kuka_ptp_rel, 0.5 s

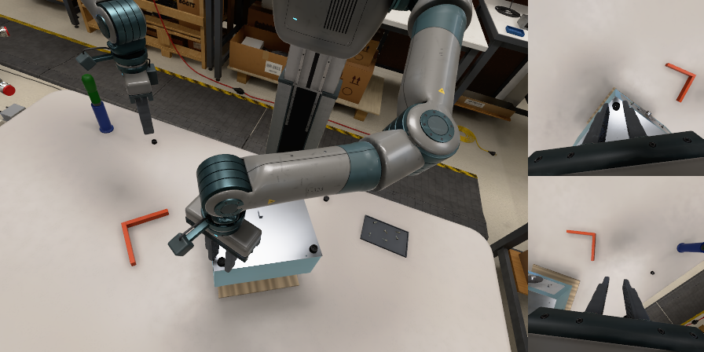R joints 105 62 -123 128 -97 70 112, 461 -337 264, -1 0 -100, -73 -68 1, 32. L joints 74 5 -81 62 72 -89 42, 703 -17 214, 0 0 -100, -24 -97 0, 32. Torso joints 849. Base. Camera 932 75 805, -62 -11 -77, -32 94 13

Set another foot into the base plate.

R: PTP_REL {A1 -9.69, A2 10.45, A3 -1.56, A4 3.01, A5 -12.20, A6 -3.29, A7 7.14}
L: PTP_REL {A1 1.84, A2 6.36, A3 1.90, A4 11.47, A5 2.12, A6 -4.48, A7 4.43}
SET_torso({t1 -7.2})
